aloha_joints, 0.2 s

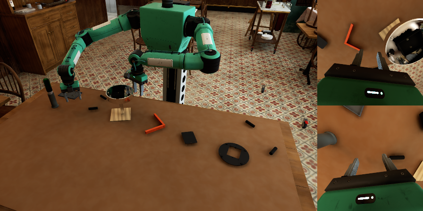R joints 64 49 -78 77 -105 79 -20, 653 -386 82, -1 0 -100, -75 67 0, 72. L joints 82 29 -89 104 82 -88 62, 550 72 219, 1 -1 -100, -23 -97 0, 43. Torso joints 688. Base. Camera 1391 671 864, -71 -39 -59, -48 88 0
[1.439, 0.506, -1.558, 1.811, 1.436, -1.538, 1.079, 0.39, 1.122, 0.848, -1.365, 1.348, -1.832, 1.380, -0.349, 0.66, 0.688, 0.000, 0.000, 0.000]

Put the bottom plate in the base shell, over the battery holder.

[1.421, 0.628, -1.563, 1.862, 1.425, -1.523, 0.888, 0.39, 1.090, 0.776, -1.364, 1.255, -1.854, 1.333, -0.234, 0.66, 0.688, 0.000, 0.000, 0.000]
